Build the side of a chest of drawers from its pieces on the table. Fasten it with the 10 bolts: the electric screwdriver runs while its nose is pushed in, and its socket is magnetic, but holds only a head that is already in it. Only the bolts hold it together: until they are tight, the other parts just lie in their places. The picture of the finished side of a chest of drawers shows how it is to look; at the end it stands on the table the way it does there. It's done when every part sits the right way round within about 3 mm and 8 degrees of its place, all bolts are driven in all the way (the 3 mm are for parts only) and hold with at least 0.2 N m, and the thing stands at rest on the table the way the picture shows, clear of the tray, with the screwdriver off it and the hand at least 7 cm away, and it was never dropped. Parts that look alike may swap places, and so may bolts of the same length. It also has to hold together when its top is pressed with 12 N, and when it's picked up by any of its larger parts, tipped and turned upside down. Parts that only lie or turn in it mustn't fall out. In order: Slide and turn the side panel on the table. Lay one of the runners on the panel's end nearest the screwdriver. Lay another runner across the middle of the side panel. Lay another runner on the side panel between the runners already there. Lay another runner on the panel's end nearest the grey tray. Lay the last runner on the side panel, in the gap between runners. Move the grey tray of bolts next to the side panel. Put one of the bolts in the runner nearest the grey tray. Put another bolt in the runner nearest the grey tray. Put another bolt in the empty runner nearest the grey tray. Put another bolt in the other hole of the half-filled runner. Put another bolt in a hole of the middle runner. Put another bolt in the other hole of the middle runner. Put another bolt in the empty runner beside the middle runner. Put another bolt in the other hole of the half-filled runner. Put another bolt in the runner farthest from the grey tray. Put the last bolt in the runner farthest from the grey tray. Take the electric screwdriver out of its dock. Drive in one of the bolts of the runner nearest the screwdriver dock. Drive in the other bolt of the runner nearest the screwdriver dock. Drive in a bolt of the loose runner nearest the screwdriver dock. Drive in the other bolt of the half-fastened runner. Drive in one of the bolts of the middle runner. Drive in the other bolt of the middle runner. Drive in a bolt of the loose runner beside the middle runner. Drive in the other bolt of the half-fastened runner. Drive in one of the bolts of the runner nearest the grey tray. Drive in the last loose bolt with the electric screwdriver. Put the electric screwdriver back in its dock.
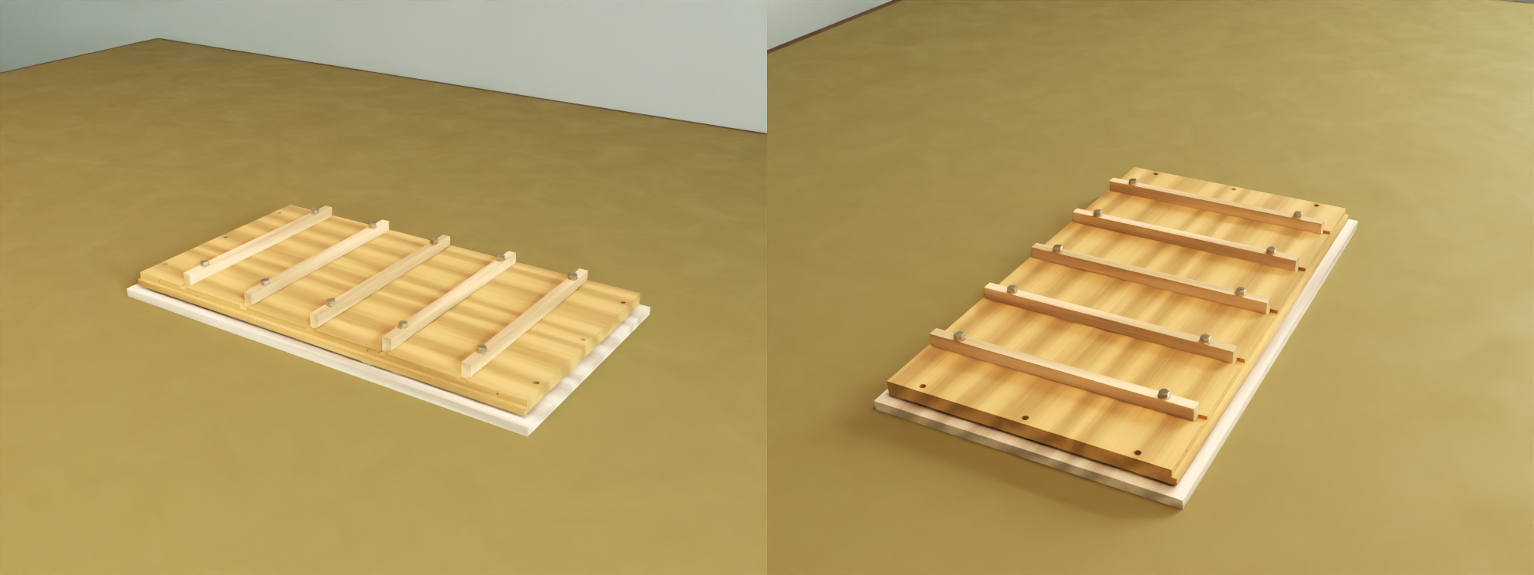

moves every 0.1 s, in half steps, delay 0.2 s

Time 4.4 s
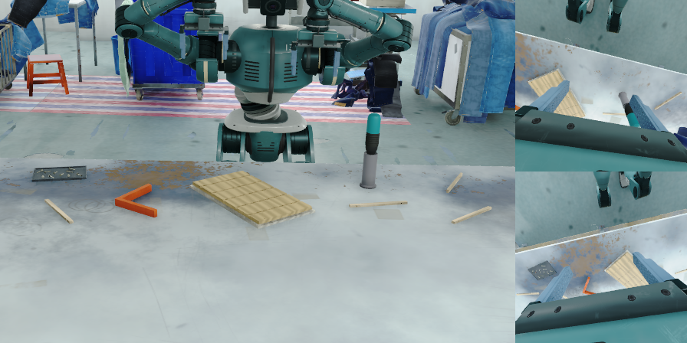C521 R461595739500600501600500504110e402576770 L542605731500600500600500502110e606578759

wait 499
R501502496500502500496 L498504498500498500495
R502508488498510498500 L496510491500492502500e500498502
R505518476497520495490e498494508 L492522480501482504484e499494504
R508528459495532495500e498486512 L486538469501468506500e497492504
R511538443493544493485 L478552455500456508472
R514550427492556488500 L474564442502446511500
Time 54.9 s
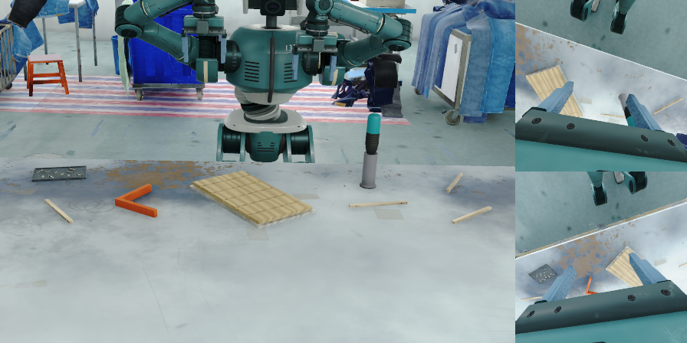C521 R463600732503600498599497485092e402574771 L539611725496600500598504521085e606577760

R514556417490562486481e505514485 L472574436504438513467e486526479
R514556415491564484500 L472576436504436513500
R516554417493564482480 L471572437504438513464
R516556416494564480500 L470574435506438513500
R514558415494564480480 L472576436508438514465
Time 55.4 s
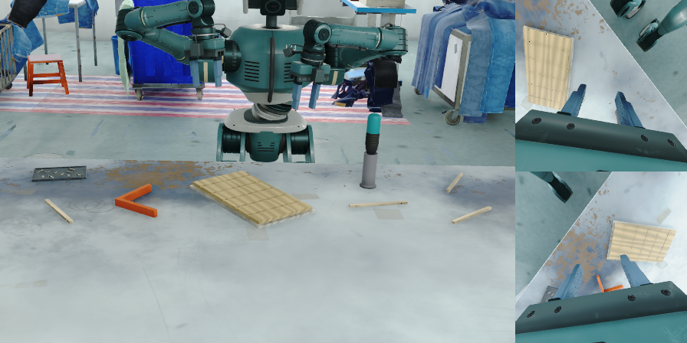C521 R466613712512599488576483437060e404579766 L533629710485599500573511567044e601584754

R514556415496564479500e517518475 L470574435510438512500
R516556416497564475481 L470574433512436512474
R516556417497562475500 L470576435511438514500
R515558419499560473483 L471574439511444514500
R516556417501560472500 L475568448510452512500
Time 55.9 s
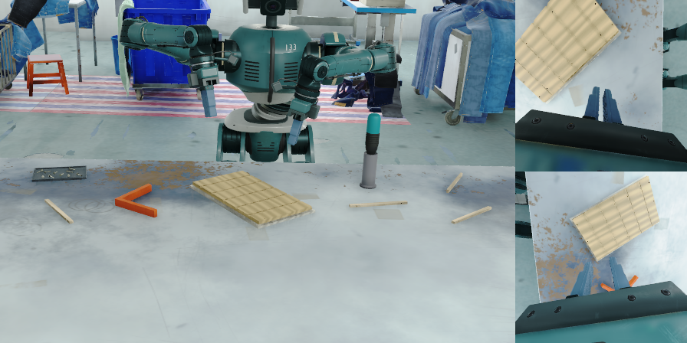C521 R470631687522594474516470406022e409585759 L524652690473596498516506599000e591596747

R514556417502560470490 L481560460509462508500
R514556417502560470500 L488546475505476505500
R514556415504560468494 L494532487502488502500
R517554414504558466500e547536468 L499518496500494502500
R515552419504556466500 L500508500
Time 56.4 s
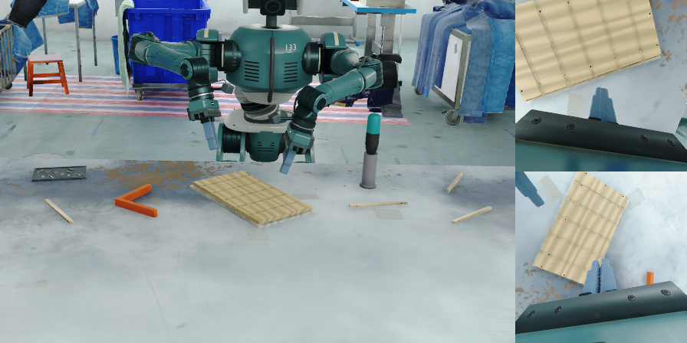C521 R473646667529589464460477411000e418595749 L520665683469595497490500600000e583606744

R514554425504552468500 L500502500
R512552437503542472500
R509546453504530478500
R508536471503520486500
R505526487499510494500
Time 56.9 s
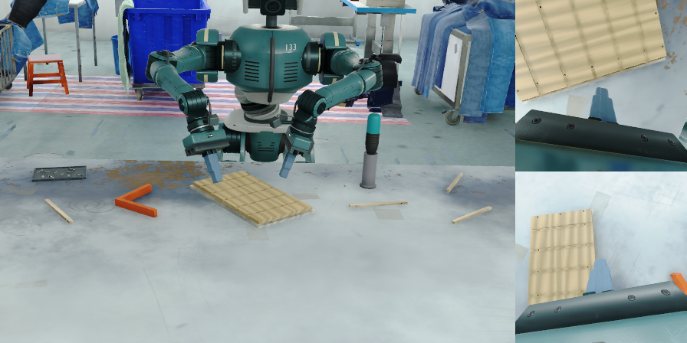C521 R476660649535582455423498436000e432607742 L520666683468595496489500599000e583606744

R501514496
hold
R500502500
hold
hold
hold
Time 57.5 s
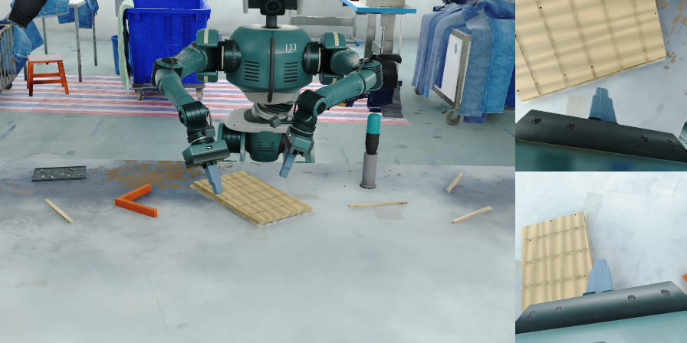C521 R477664647535581453420500440000e433609742 L520666683468595496489501599000e583606744

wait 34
R500506500 L500506500
R500514502 L500514500
R501522504 L500524502500502500500
R499528506500502500500 L498530502
R501528506 L496528499
R503524505 L496522499
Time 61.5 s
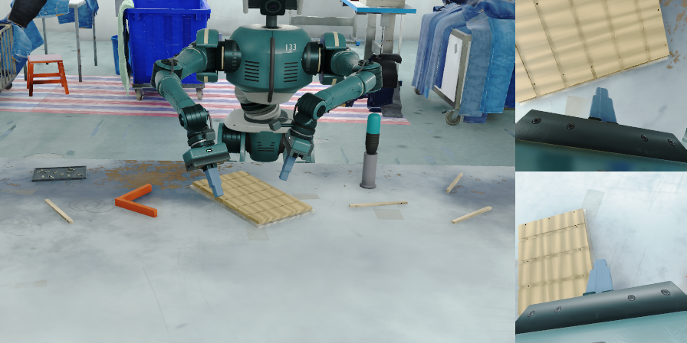C521 R477668648535581453420500440000e433611742 L520670683468595496490500600000e583609744

R505518505 L494516497
R505512505 L493510495
R503506505
R504502503 L496500497
hold
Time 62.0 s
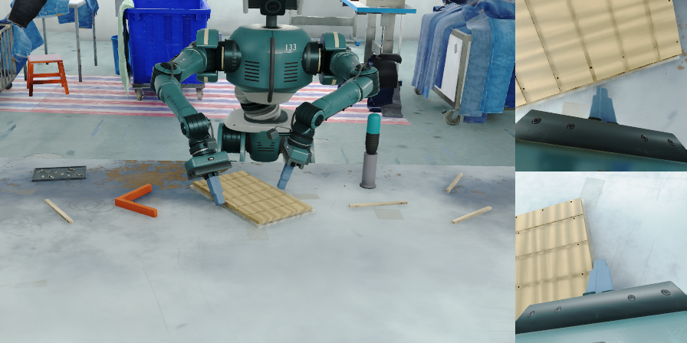C521 R478673649534581453420500440000e432613742 L519674682468595496490500600000e580611743

hold
hold
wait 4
R504500503 L496500497
R509500506 L493500495
R511500508 L489500494
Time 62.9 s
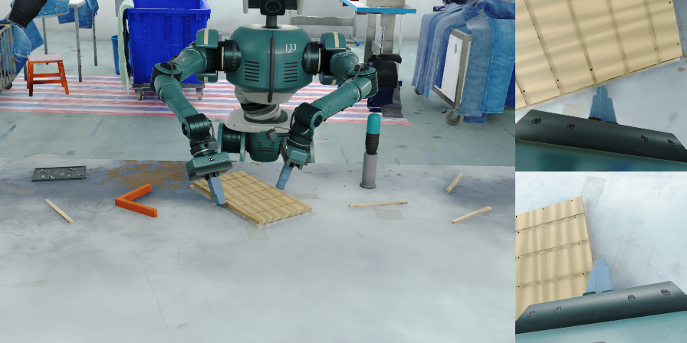C521 R479673650535581453420500440000e432613742 L518674681468595496490501600000e580611743

R511500508 L487500493
R516500511 L485500491
R518500512502498498500 L485502491
L485502491498500502500
hold
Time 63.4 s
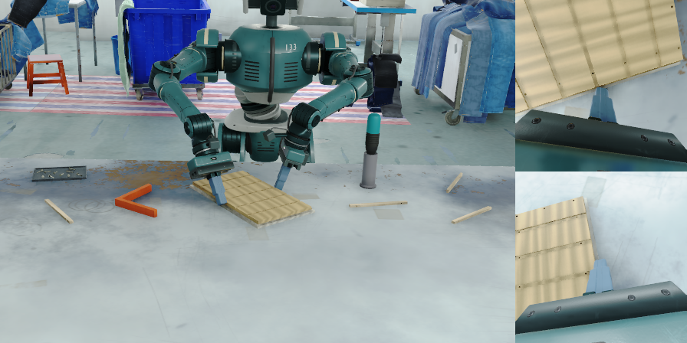C521 R479673651533581452419498441000e432612742 L517674680469595497490500600000e576611743

hold
hold
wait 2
Re500512500
hold
R519502510
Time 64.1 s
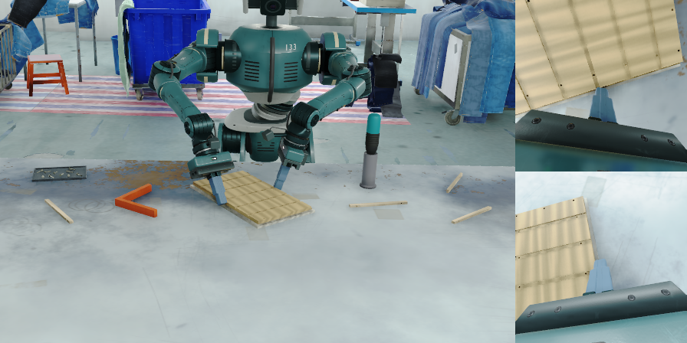C521 R479673651533581451419498442000e431613743 L517674680470595498490499600000e575611743

R520500512
R520500512503494496500 L486506499497498504500
R522500514505492497500 L483506503497496504500
R523502519505490495500 L480506510497494504500
R524502521503486494500 L476506518499492504500
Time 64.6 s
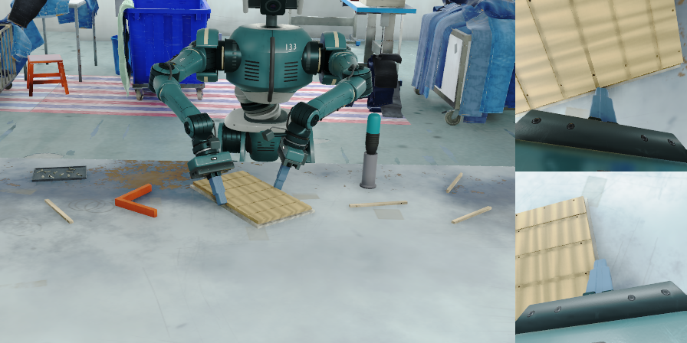C521 R479673651533581452420498441000e431613743 L517674680470595496488500599000e576611743

R528500524503482496500 L471506525499490504500
R530500526503480496500 L465506532499488504500
R533502529503476494500 L463504536499484504500
R535502531503474494500 L460504539499482504500
R536500533505472497500 L458504541499480504500
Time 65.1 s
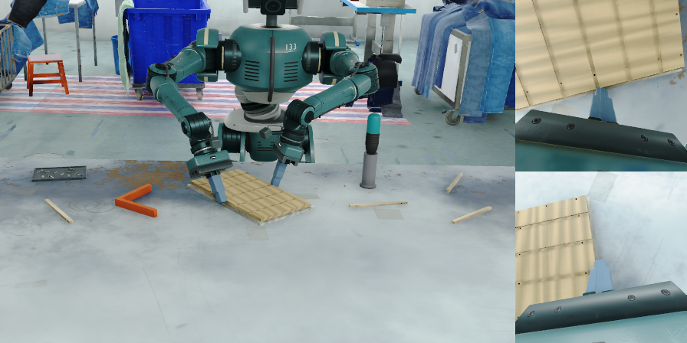C521 R479673654539581456427498431000e428614744 L514674687471595492475500597000e581608744

R538502536505470495500 L456504540499480506500
R537502540505470495500 L455504542499478506500
R537502540505468495500 L455504544499476506500
R535502541505468495500 L457504543497476506500
R535502541505468495500 L462504542497478506500
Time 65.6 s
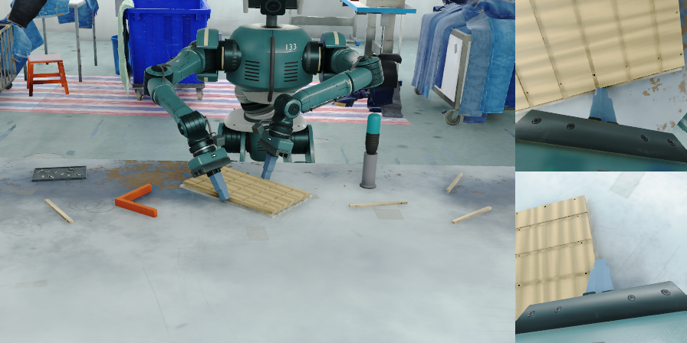C521 R481673659547582466445497417000e426616745 L507674700474596487454500589000e583603744

R533502541505468495500 L462504540497478506500
R529500540505470497500 L462504540497476506500
R527500540505472497500 L462506538497476506500
R523502537505474497500 L467504532499480504500
R521502537505476497500 L470504531499482504500
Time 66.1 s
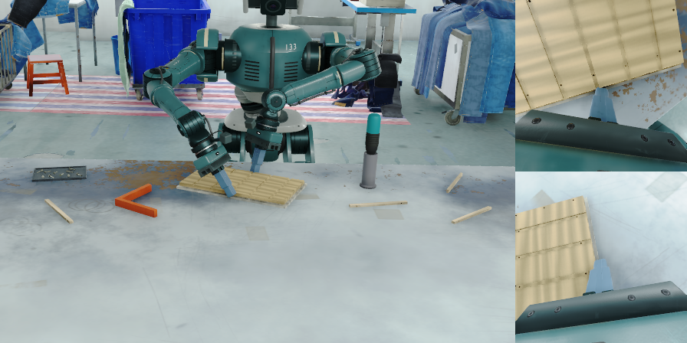C521 R485673666554582479467498406000e426618745 L499674712477595479434501575000e579597744

R520502534505478497500 L473504525499482504500
R518500532504480499500 L475504522500484502500
R517500528502482498500 L479504516500486502500
R516500525502486498500 L482504511498490502500
R512500523504490499500 L485504505498492502500
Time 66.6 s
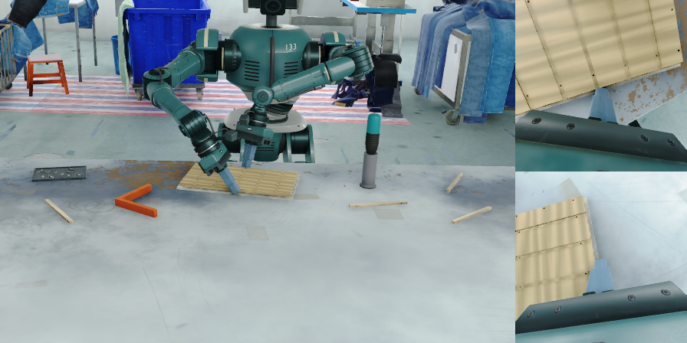C521 R488673672557582490484498401000e426619745 L493674720481595477423500563000e573595744

R510500522504492499500
R508502520 L493504495
R509502518
R508502514504496499500 L494506489497498504500
hold
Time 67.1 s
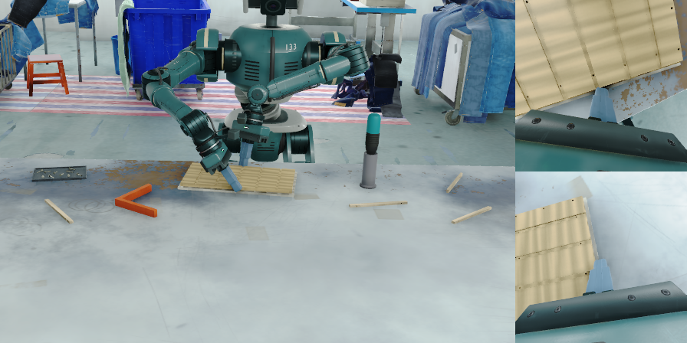C521 R489673674557582491488498401000e425619746 L492674722482595476420500561000e571595744

L494504489498500502500
hold
R508500514
Re501534504 L496504489e530608492
R508502514
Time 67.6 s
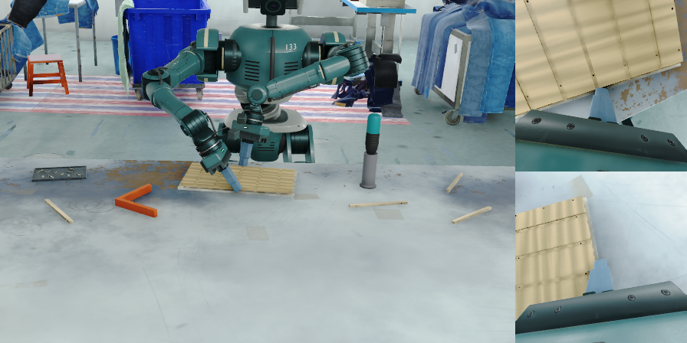C521 R489673674557582491489497401000e425619746 L492674722482595476420500560000e571595744

hold
R505500507 L504506489
R504502503 L504504491
R503498496 L504502499
R502492490 L505496505
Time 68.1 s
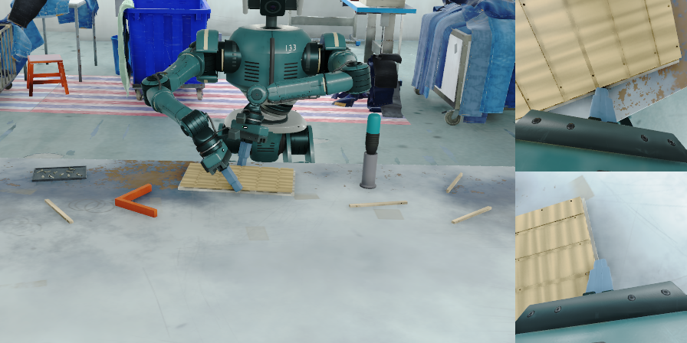C521 R489673675558581493490499401000e426623746 L491674723481595476420499561000e575608743

R500478488 L507482507
R500466490 L502466509
R500456492 L500454508
R499456494 L501454506
R499464496 L501466504
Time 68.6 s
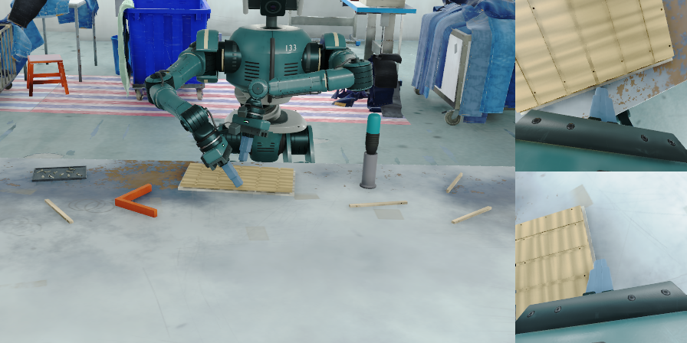C521 R489666672558581494490500401000e428620744 L492667725481595475420500560000e576604743

R500478498 L500480502
R500490498
R500498500 L500498500
L500500500
hold
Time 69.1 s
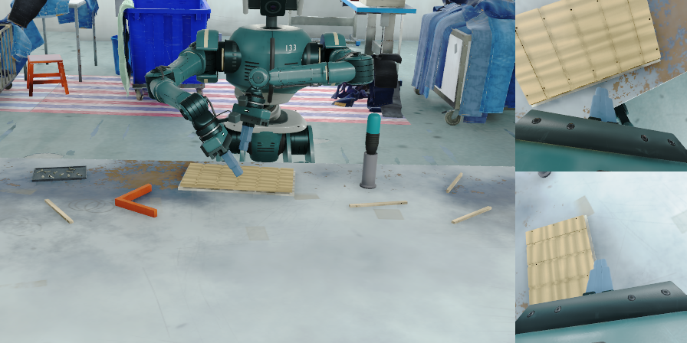C521 R489660672558581494490500400000e429617744 L492662725481595475420500560000e576602743

hold
L500500500
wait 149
L506496499
L515492499
L531482496502500500500
L548472493502500498514
L562462494503498496507
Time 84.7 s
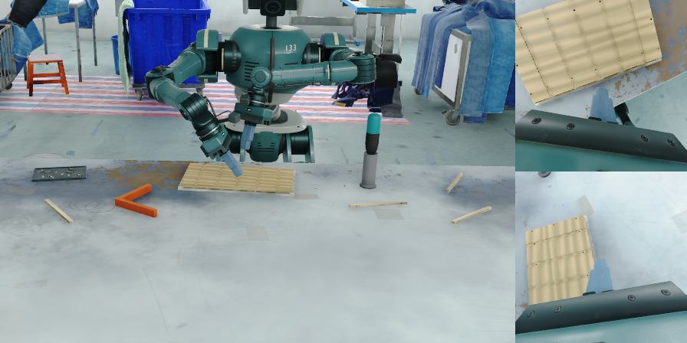C521 R489660672558581494490500401000e429617744 L495660725481595475420499560000e580601744

L573456492505498497506
L579454491
L581452489504498499503e568474527
L581450489505498497500
L581452489505498497503
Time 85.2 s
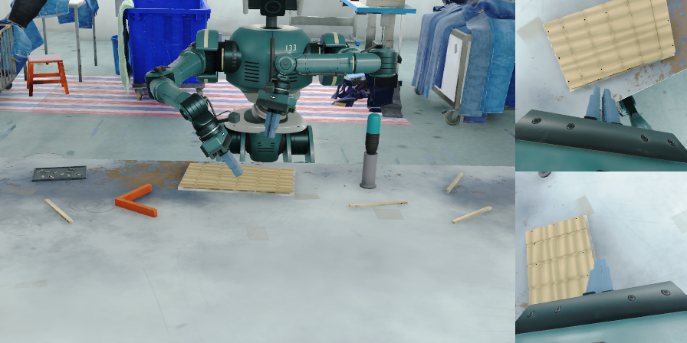C521 R489660672558581494490500401000e429617744 L516648722483596478419499559008e598595750

L580454489505498497500
L580452489505498497500
L580452489505498497500
L581452489505498497505
L581452489505498497500
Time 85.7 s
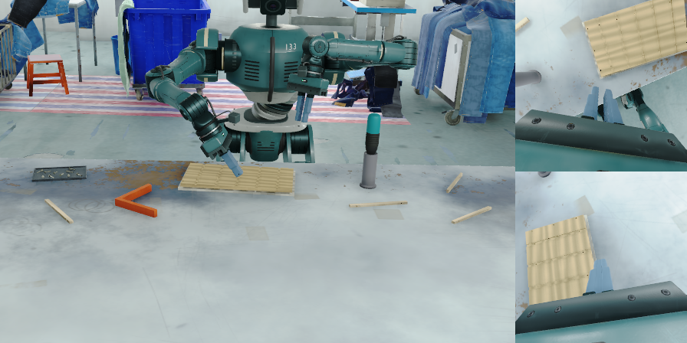C521 R489660672558581494490500401000e429617744 L538634719485597482418499557011e614591759

L581452489505498497500
L580454489505498497500
L580454489505498497504
L583466490505498495500
L583482490
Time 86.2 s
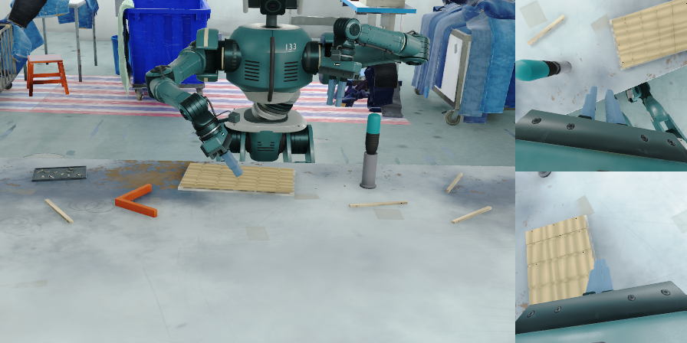C521 R489660672558581494490500401000e429617744 L561621716488598486417498556020e623589768

L581502489503498496500e527506532
L583522490505498497500
L583536490505498497500
L585542490505498497504
L581546491505498497500
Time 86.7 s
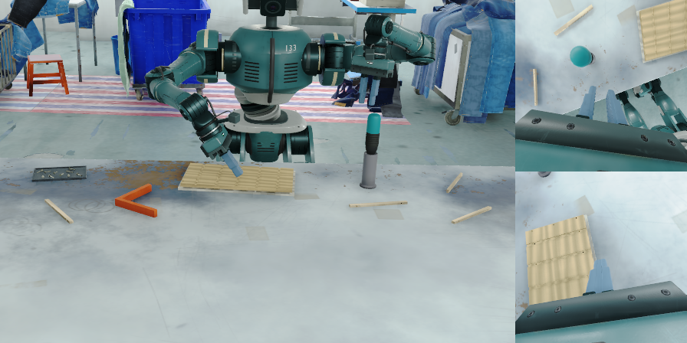C521 R489660672558581494490500401000e429617744 L584623714491599489416498555020e631592776

L583548490503498496505
L583548490503498496500
L581546489503498496500
L582544487505498497500e510510514
L583544490505498497500
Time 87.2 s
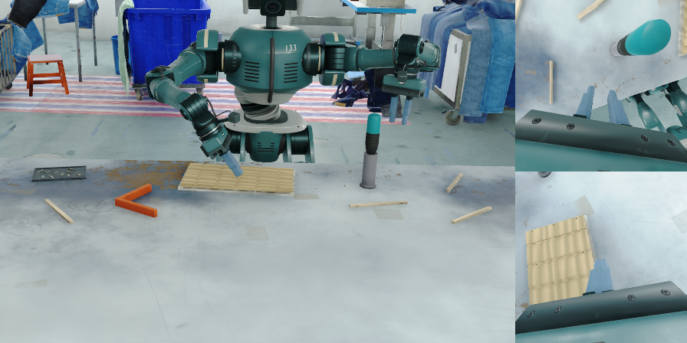C521 R489660672558581494490500401000e429617744 L609637711494600493415499553025e636599782

L583544490503498496500
L583546490503498496504
L583546490503498496500
L584546488503498496500
L576546488503498496500
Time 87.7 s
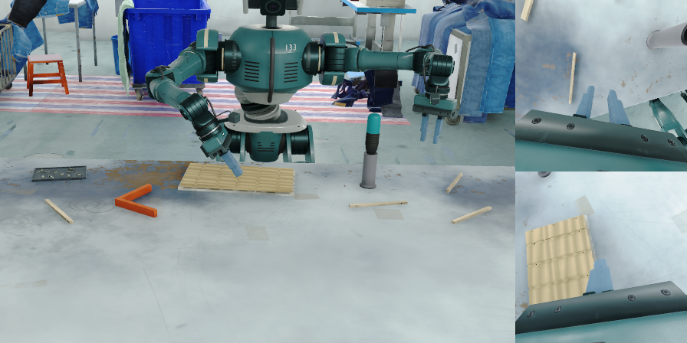C521 R489660672558581494490500401000e429617744 L633650708497600497414499551029e637602783

L567548490503498496500
L552546494503498496500
L535542497
L521532498
L508520500
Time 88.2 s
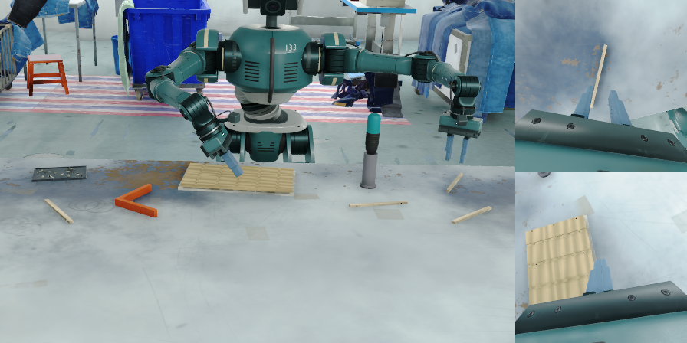C521 R489660672558581494490500401000e429617744 L647661706499600499414499550029e635606780

L500510500
hold
hold
hold
hold
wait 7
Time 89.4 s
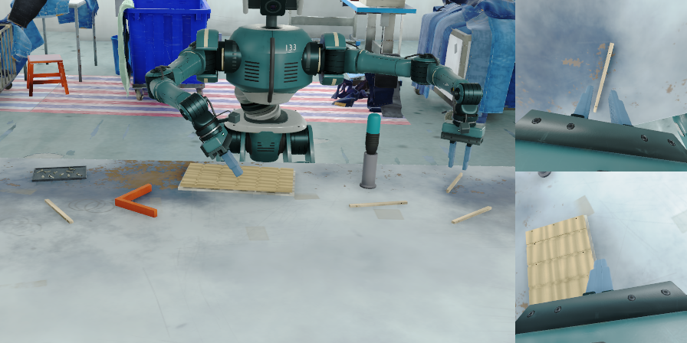C521 R489660672558581494490500401000e429617744 L648664706499600499413500550029e635608780

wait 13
L500502500500500500503
L500506500
L498512500500500500495
L498522500
L498528500500500498490
L498530500
L498530500
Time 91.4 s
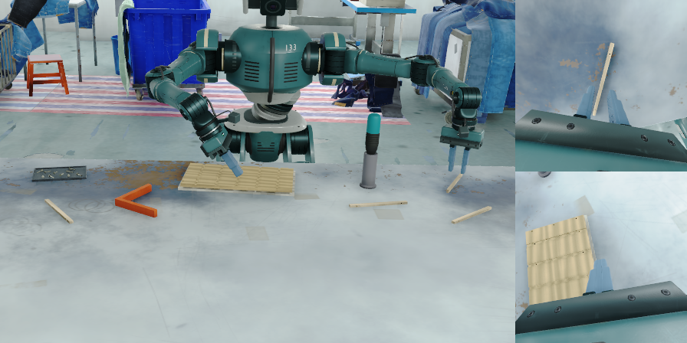C521 R489660672558581494490500401000e429617744 L648669706500600499413500550022e635609779

L498524500
L500520500
L500514500
L500506500
L500502500
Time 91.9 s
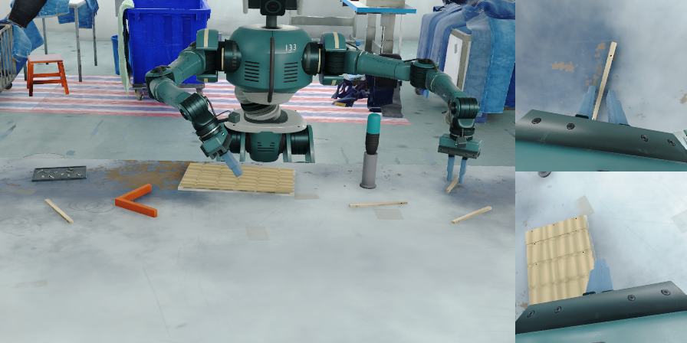C521 R489660672558581494490500401000e429617744 L647675706500600499413500550022e635611779

hold
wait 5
L500500500500500500478
hold
hold
hold
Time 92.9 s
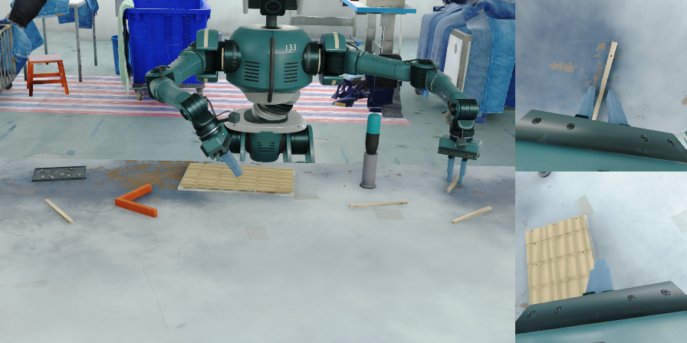C521 R489660672558581494490500401000e429617744 L647675706500600499413500550013e635611779

hold
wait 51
L500498500
L500494500
L500488500
L500482500
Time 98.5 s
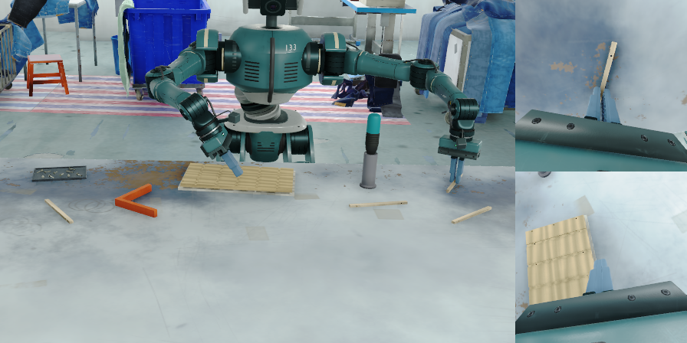C521 R489660672558581494490500401000e429617744 L647674706500600499413500550005e635611779

L498474500
L496464499
L488452500502498500500e500476500
L480438498502496502500
L470428496500496502500
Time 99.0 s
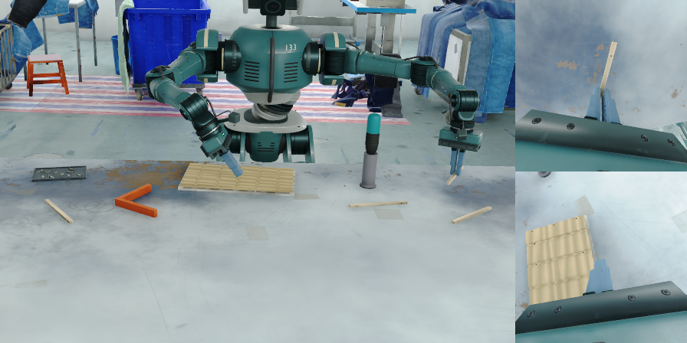C521 R489660672558581494490500401000e429616744 L646666706500600499413500549005e635608780

L460420496500494502500
L456414498502494500500
L456412498502494500500
L456412496502492502500
L456412498502492502500
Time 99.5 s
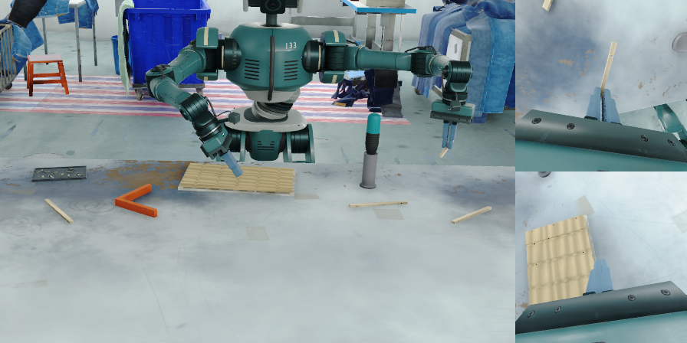C521 R489660672558581494490500401000e429616744 L635643705499600499411499545005e634600778

L454416497500494502500
L452418497500494502500e478460486
L448428496502494502500
L440444495502494502500
L426464494500494502500e478472486
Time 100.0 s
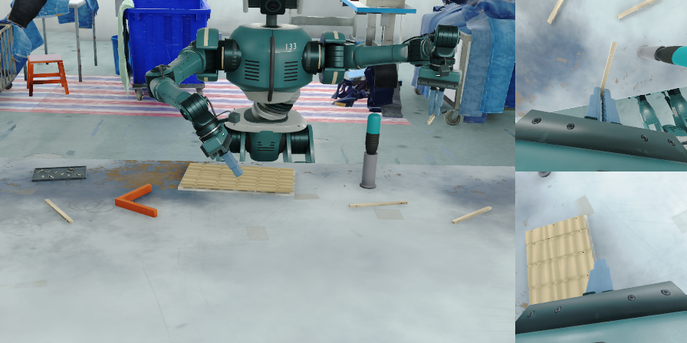C521 R489660672558581494490500400000e429617744 L621619704496600500408497538005e629590774

L414482494500492500500
L407492494500492502500
L401498493502494502500
L403500494502494502500
L401500493500494502500e468486474
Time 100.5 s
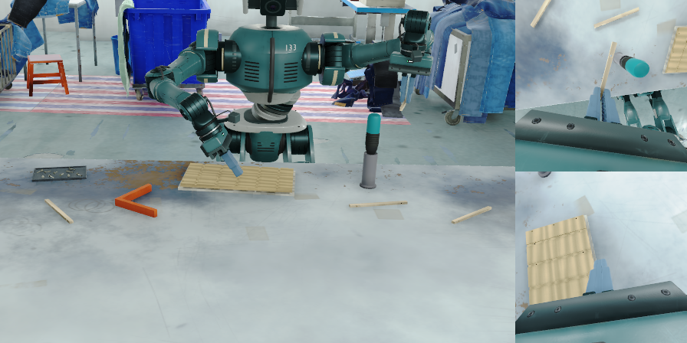C521 R489660672558581494490500400000e429617744 L599615702495600500406496533005e622586769

L401498493500494502500
L402498491500494502500
L402500491502494502500
L401500493502494502500
L401500495500492502500
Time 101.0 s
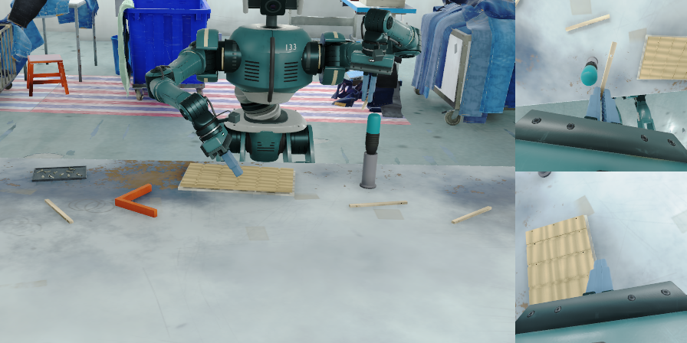C521 R489660672558581494490500401000e429617744 L568615700494600501404494526005e611583760

L403502494500492502500
L410512493500494502500
L418528494500494502500
L428546494500494502500
L440562495502494502500
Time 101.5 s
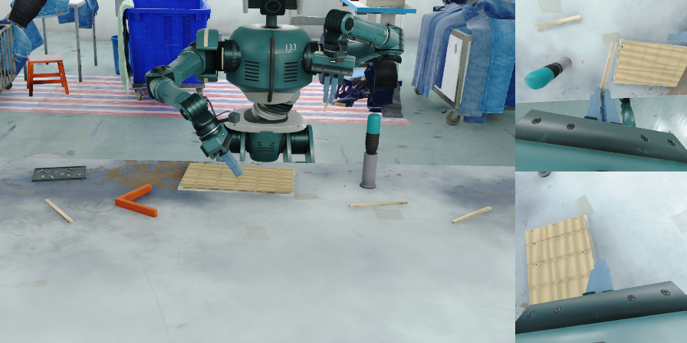C521 R489660672558581494490500401000e429617744 L545618699493600500402493520005e597582753

L446576496502494502500
L450582496500492502500
L452584497500492502500e478530486
L450586496500494502500
L452582497500494502500e472546485
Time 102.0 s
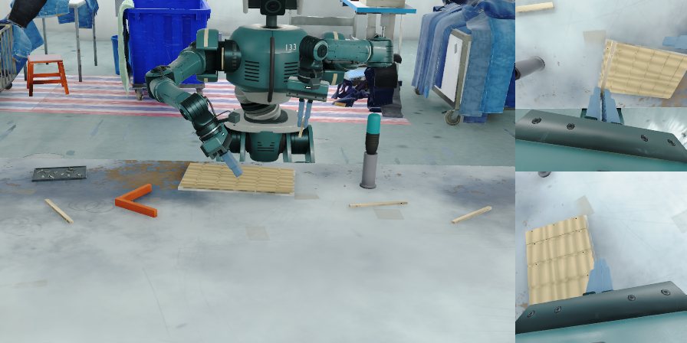C521 R489660672558581494490500401000e429617744 L530639697491600501401491514005e589591747

L456580498500494502500
L462574499500494502500
L470564498500496502500
L482554499
L490542498
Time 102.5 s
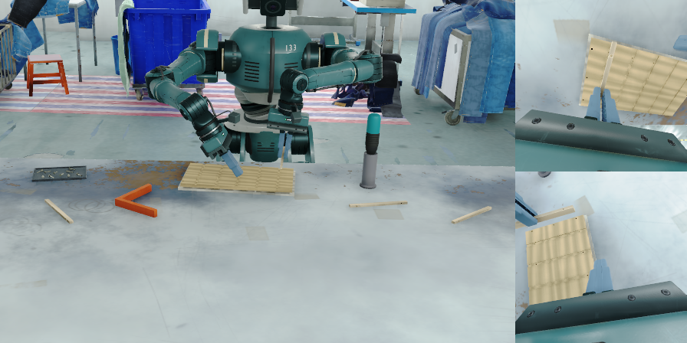C521 R489660672558581494490500401000e429617744 L518660697490599500401490508005e582602744

L496532499
L500526500500498500500
L502518498
L502512498500500500500
L500506500
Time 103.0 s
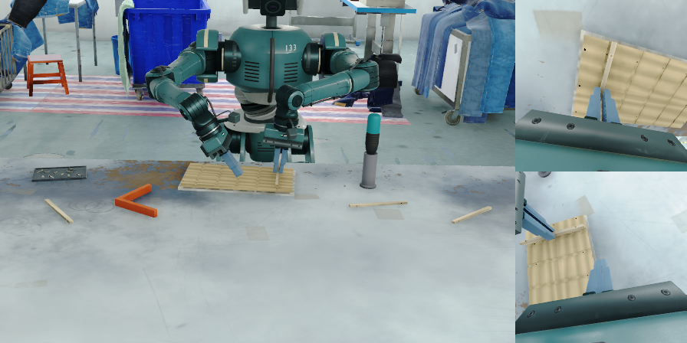C521 R489660672558581494490500401000e429617744 L517669696489599500401489507005e580607743

hold
L500500500
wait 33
L500502502
L497506504
hold
L500504500
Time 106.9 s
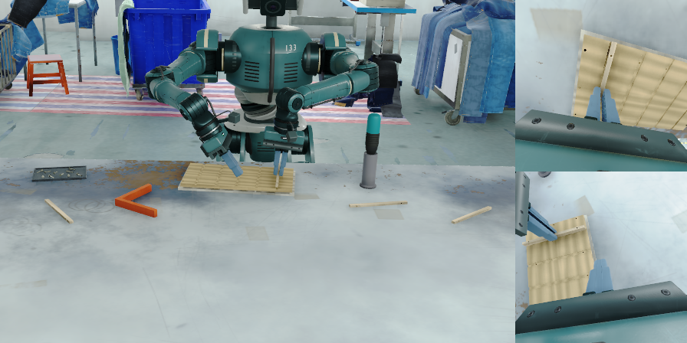C521 R489660672558581494490500401000e429617744 L517670697489599500401489508005e580607743

L502504500
L502506500
L502506500
hold
L502506500
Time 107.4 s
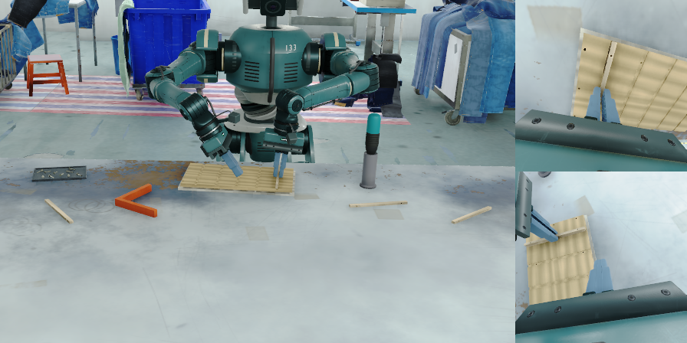C521 R489660672558581494490500401000e429617744 L517671697489599500401489508005e581608744

L504506499
hold
L506504499501500496500
L504504501501500494500
L502504500500500492500
L502504500500500490500
